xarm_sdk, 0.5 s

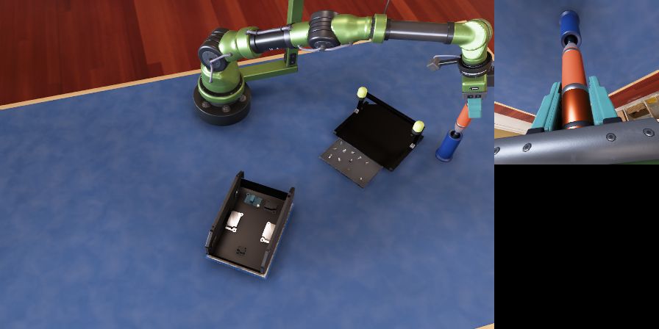R 344 559 205, 18 31 -93, -85 52 1, 34. Camera 962 -178 1086, -55 15 -82, 26 97 0
arm.set_servo_cartesian([344.3, 559.5, 204.9, 179.5, 21.2, -121.7])
arm.set_gripper_position(311)

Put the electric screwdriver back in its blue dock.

arm.set_servo_cartesian([344.7, 560.6, 179.4, 179.3, 21.1, -121.8])
arm.set_gripper_position(1)
